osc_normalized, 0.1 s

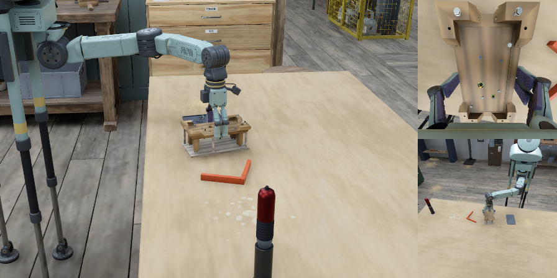R 802 -327 74, 0 0 -100, 27 -96 0, 102. Base. Camera 704 -1945 760, 4 91 -41, 100 -5 0

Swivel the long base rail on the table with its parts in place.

[0.000, 0.000, 0.000, 0.000, 0.000, 0.036, -0.56, 0.000, 0.000, 0.000]
